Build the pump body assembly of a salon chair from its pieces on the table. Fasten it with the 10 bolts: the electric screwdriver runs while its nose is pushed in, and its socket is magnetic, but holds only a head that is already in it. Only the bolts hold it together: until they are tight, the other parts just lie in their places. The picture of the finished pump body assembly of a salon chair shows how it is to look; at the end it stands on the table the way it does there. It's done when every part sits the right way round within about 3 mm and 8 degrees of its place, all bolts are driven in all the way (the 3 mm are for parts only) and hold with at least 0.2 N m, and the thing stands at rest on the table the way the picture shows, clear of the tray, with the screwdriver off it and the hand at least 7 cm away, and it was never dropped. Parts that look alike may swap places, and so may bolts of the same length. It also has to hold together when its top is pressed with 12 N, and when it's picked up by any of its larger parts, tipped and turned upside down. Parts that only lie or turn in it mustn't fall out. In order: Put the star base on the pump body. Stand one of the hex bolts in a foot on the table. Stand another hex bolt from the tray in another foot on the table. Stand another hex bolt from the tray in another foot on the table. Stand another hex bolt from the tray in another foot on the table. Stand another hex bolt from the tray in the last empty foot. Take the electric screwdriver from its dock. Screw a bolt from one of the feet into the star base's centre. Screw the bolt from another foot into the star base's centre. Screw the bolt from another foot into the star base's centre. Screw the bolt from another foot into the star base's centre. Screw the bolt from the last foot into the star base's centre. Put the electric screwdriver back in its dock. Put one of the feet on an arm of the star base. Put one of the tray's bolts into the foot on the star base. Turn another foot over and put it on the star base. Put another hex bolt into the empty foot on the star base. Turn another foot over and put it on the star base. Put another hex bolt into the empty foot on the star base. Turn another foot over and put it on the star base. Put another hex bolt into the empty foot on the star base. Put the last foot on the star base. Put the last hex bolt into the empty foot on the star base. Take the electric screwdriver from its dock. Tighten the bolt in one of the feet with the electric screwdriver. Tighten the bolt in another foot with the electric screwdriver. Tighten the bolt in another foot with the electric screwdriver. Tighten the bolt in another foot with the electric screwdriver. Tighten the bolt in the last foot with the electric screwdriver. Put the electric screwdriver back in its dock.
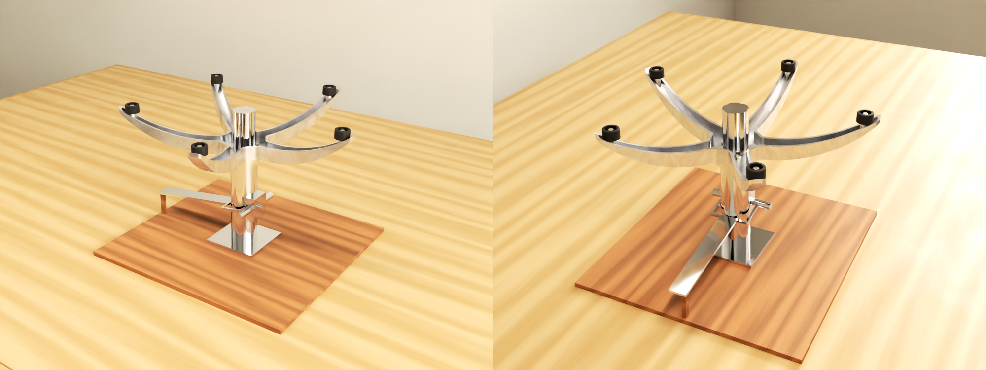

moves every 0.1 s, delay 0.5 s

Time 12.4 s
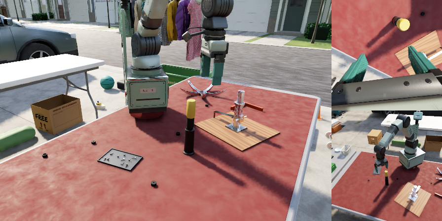C523 R538553447500600500481500598094e501461512

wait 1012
R501502505500500500496
R503505516
R505508528
R507511538500500500506
R507514546
R507515550500499500500
R507515551
R509516553
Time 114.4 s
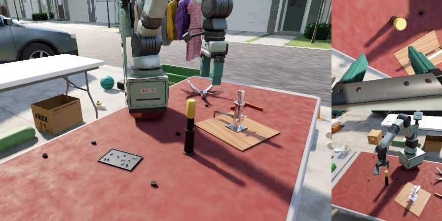C523 R539554451500600500481500598090e500461514

R510516553
R509516551
R508517552
R507516552
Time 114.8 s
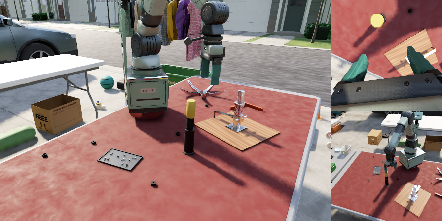C523 R541560470500600499480501598090e500456523

R507516552501499500500
R508517552
R509517551
R510515551
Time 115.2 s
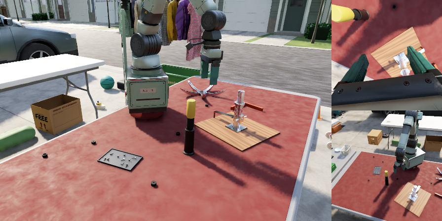C523 R545567492500600499480501598090e499453531

R510514551
R510515551500499500500
R510516551
R509515551
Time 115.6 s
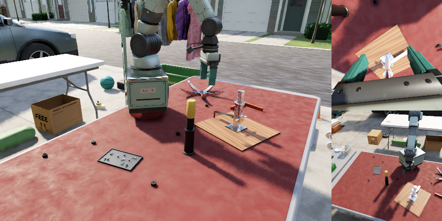C523 R548574514500600500479500598090e501452537

R509514550
R508515551
R508515551
R508515551
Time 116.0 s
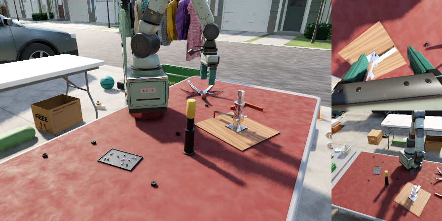C523 R552581536500600499478501598090e507453543

R509516551501499500500
R510516552
R511516552
R510515550
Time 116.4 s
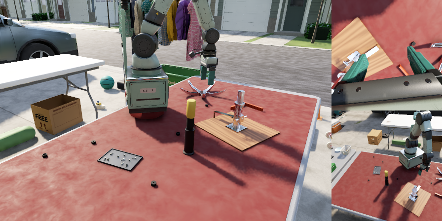C523 R555587557500600499478501598090e515456552

R509516551
R509516552
R509517552500499499500
R508516551
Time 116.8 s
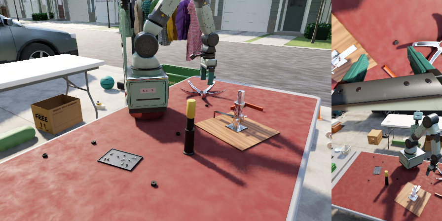C523 R558593578500600500478500597090e523461564

R508515550
R509516551
R509516549
R509517548501499500500
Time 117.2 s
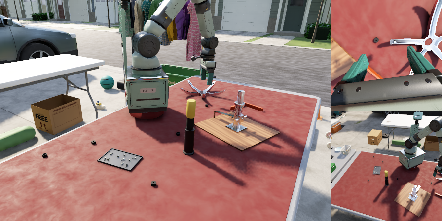C523 R562600600500600500477500597090e529468578

R507518545
R504519537
R503519526
R502519516
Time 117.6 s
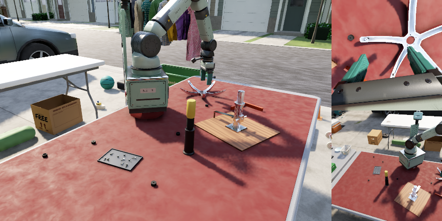C523 R565607621500600500477501597090e532477593

R502516507
R501511502
R501506500
hold
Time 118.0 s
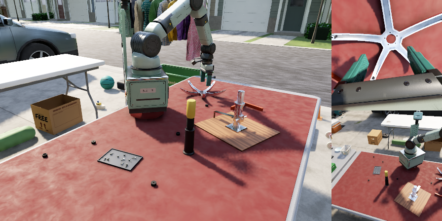C523 R567614638500600500476500597090e534488604

R500501500
hold
hold
hold
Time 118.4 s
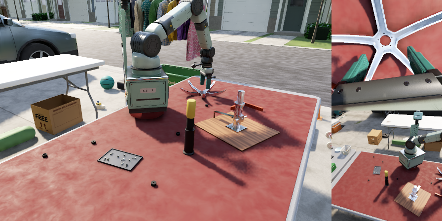C523 R568620641500600500476500597090e535494608

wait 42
R500502500
R499505499
R499508499
R499510500500501500500
R499511500
R498512499
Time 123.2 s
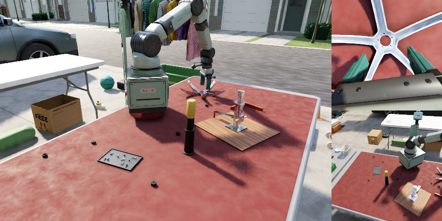C523 R568621641500600500476500597090e535494608

R499511499
R499511500
R500511500
R500510500
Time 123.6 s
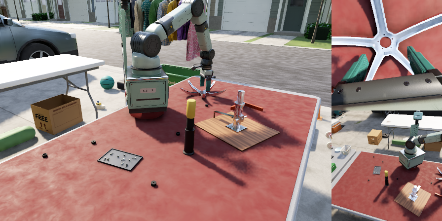C523 R568624641500600500477500597090e536496609

R500508499
R500507499
R500505499
R500503500
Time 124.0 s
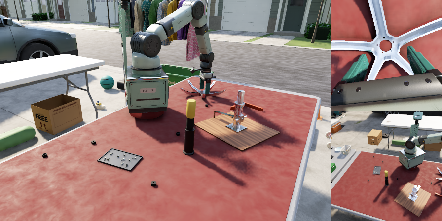C523 R567628641500600500477500597090e537500611

hold
hold
hold
hold
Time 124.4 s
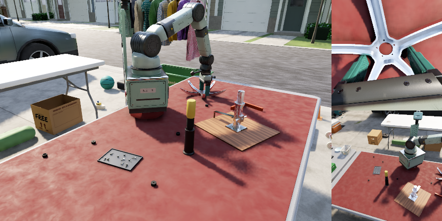C523 R567632640500600500477500597090e538503611

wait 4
R500501500500500500460
R500501500500500500460
R500500500500500500460
R500500500500500500460
R500500500500501500460
R500500500500501500490
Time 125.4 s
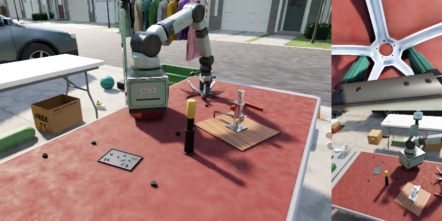C523 R567633640500600500477500597090e538503612

R500500500500500500490
R500500500500500500490
hold
hold
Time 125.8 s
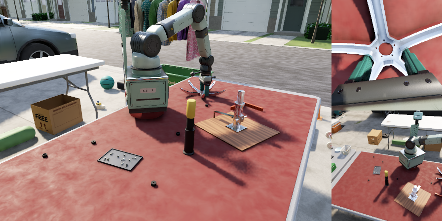C523 R567633640500600500477500597070e538503612

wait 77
R500498500
R500494500
R500488501
R501482500
R502478499
R503474497499499500500e498482488
R507474491499498501500
R512476485500497500500
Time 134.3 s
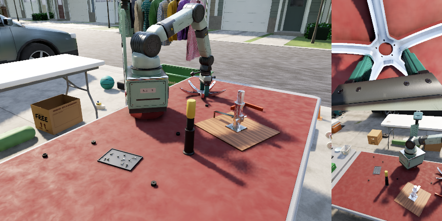C523 R567632640500600500478500597069e538503612

R518478476500496500500
R522481470499495500500
R525482465499494501500
R524483462499493501500
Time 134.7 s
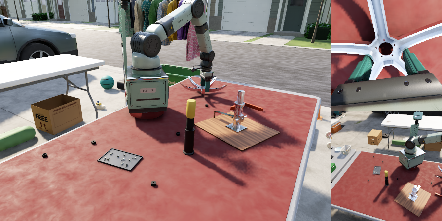C523 R568624640500600500477500597069e537496609

R522484461499493500500
R522483459499494500500
R521483459499494500500
R519483457499494501500
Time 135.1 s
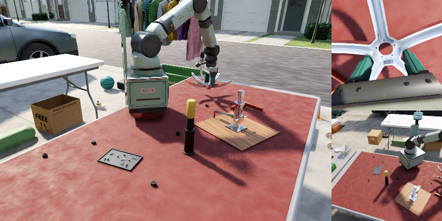C523 R575615631501600499472501596070e539490600

R515484458499494501500
R514484457499494501500
R513483457499493500500
R511483456499493501500
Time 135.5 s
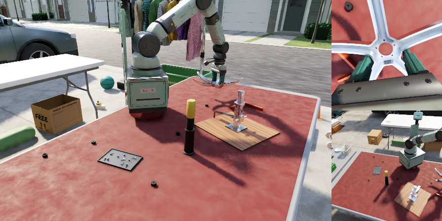C523 R584608615500600498462502593070e543485587

R509483456499494501500
R508484455499494501500
R507484456499494501500
R505484453499494501500
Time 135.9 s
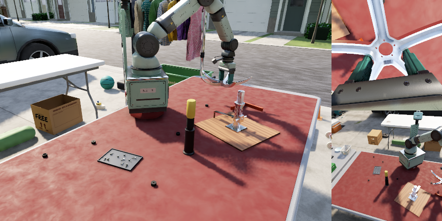C523 R592602597500600497454502589070e544481574

R503485455499494501500
R502484454499494501500
R501484454499494502500
R500483455499494502500
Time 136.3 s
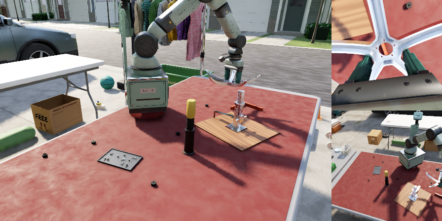C523 R596595579499600496445503584070e543477562

R498482455499494502500
R496481454499494501500
R494482453500494501500
R492484456500494502500
